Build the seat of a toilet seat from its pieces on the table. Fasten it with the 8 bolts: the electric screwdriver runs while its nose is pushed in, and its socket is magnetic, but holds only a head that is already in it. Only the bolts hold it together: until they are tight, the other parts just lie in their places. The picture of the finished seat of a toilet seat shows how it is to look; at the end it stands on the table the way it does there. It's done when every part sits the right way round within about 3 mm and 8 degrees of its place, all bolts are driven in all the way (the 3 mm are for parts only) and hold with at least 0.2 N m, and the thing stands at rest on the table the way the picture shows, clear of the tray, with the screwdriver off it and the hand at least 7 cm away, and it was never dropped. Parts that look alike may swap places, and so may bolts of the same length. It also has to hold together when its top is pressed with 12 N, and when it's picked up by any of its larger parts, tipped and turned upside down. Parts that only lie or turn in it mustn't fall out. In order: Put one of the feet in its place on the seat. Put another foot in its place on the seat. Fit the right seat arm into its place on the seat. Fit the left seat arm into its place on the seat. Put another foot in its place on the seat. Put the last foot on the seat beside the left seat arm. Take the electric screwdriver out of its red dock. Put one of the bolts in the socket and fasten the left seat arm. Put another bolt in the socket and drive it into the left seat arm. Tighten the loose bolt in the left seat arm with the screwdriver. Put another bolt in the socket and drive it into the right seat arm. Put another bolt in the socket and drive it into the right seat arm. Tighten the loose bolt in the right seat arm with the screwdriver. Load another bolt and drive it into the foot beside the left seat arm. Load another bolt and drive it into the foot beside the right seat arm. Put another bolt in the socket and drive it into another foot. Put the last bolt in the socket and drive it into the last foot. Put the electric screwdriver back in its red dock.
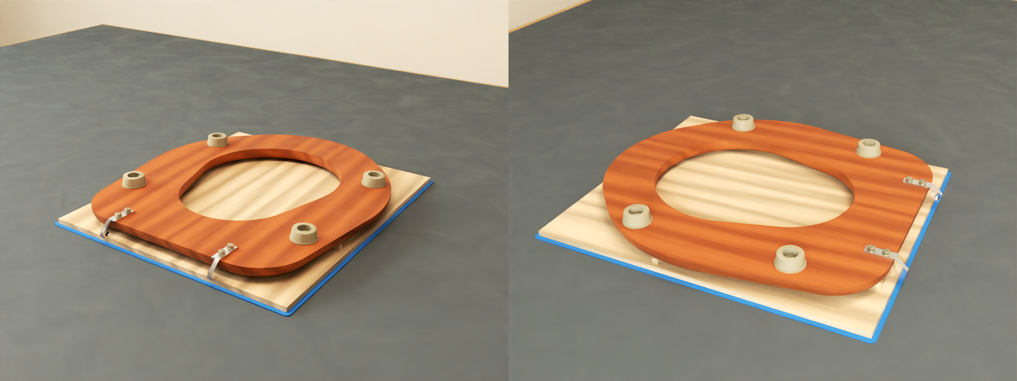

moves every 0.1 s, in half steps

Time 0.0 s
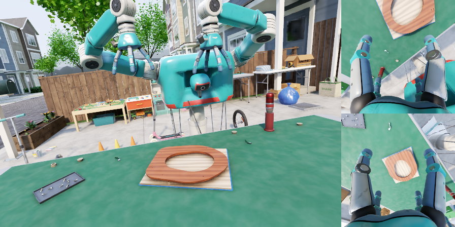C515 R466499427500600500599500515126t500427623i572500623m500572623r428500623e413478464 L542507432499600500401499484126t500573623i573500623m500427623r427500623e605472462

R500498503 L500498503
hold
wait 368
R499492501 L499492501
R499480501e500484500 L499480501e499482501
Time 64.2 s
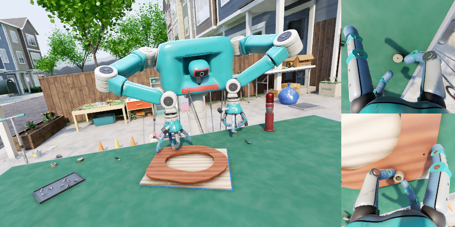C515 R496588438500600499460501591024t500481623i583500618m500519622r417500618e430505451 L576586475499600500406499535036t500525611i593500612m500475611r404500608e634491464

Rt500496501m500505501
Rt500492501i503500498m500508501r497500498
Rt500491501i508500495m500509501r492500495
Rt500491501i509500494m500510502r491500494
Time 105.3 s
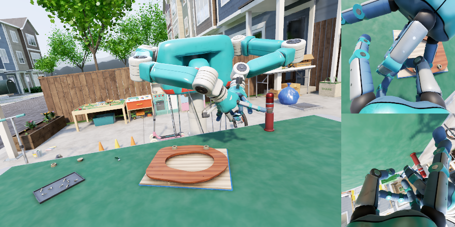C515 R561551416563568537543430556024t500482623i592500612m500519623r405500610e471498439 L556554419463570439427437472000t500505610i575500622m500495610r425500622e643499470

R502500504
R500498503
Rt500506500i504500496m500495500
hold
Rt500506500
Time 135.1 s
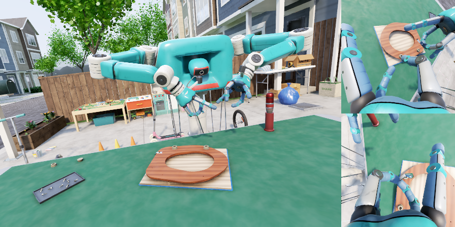C515 R530550432564577509442556441000t500495611i585500618m500505611r425500622e427491450 L558543432438566457431428489023t500518623i596500608m500482623r404500609e657487478

R592500501508508486500 L493504496
R581506502507506487500 L493502496
R560514504504504493500 L494502497
R541514503501502496500 L496502499
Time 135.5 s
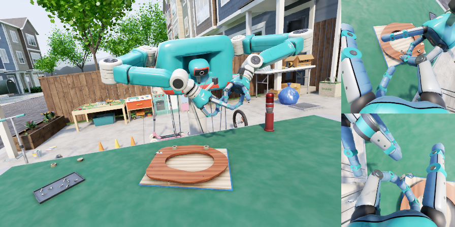C515 R546553433569571510444563446000t500495611i585500618m500505611r425500622e439497444 L557544431438566457431428489023t500518623i596500608m500482623r404500609e655489476

R521508504
R507502501
R501498501
hold
hold
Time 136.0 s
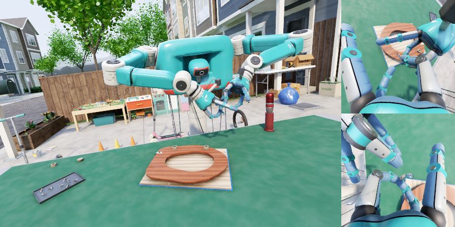C515 R548554433570571510444563446000t500495611i585500618m500505611r425500622e442499444 L557545431438566457431428489023t500518623i596500608m500482623r404500609e655489476

hold
hold
hold
hold
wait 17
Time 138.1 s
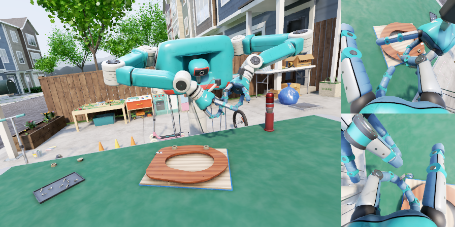C515 R548554433570571510444563446000t500495611i585500618m500505611r425500622e442499444 L557545431438566457431428489023t500518623i596500608m500482623r404500609e655489476

hold
hold
hold
hold
Rt500504497
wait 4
L496502499501500501500
L490508496503498503500
L483516492506498503500
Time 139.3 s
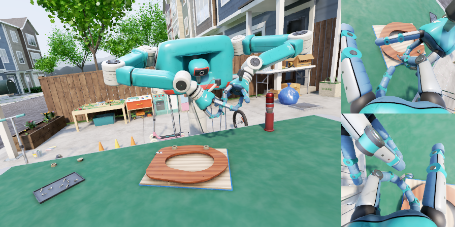C515 R548554433570571510444563446000t500495611i585500618m500505611r425500622e442499444 L555546430438566458432428487023t500518623i596500608m500482623r404500609e654490476

L477522487507498504500
L475522485507498504500
L480520489e477512487
L486512492501498501500
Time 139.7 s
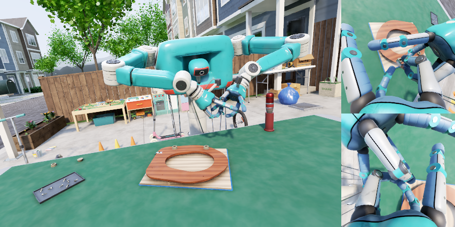C515 R548554432570571510444563446000t500495611i585500618m500505611r425500622e442499444 L550552427437566460434427484023t500518623i596500608m500482623r404500609e649494473

L491504495
hold
L499498501
Lt500498500m500502500
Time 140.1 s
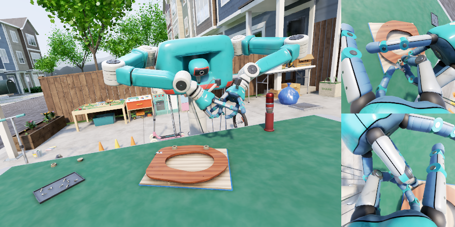C515 R548554433570571510444563446000t500495611i585500618m500505611r425500622e442499444 L549553427437566460434427483023t500518623i596500608m500482623r404500609e648495472

Lt500495500m500505500
hold
Lt500495500m500505500
Lt500495500m500505500
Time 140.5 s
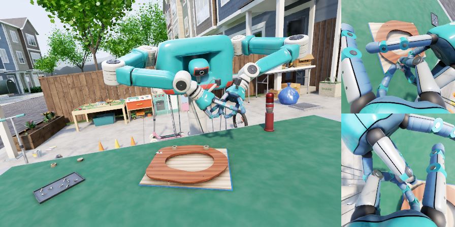C515 R548554433570571510444563446000t500495611i585500618m500505611r425500622e442499444 L549553427437566460434427483013t500513623i596500608m500486623r404500609e648495472

Lt500495500m500505500
Lt500495500m500505500
Lt500495500m500506500
Lt500495500m500506500
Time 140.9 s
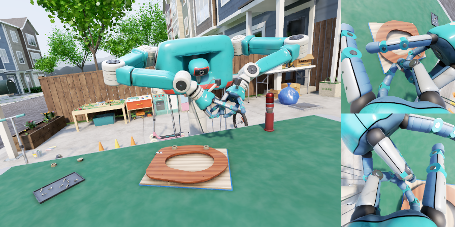C515 R548554433570571510444563446000t500495611i585500618m500505611r425500622e442499444 L549553427437566460434427483002t500507623i596500608m500491624r404500609e648495472

Lm500506500
Lt500497498i499500501m500505497
Lt500496497i497500503m500507495r504500503
Li495500504r505500504
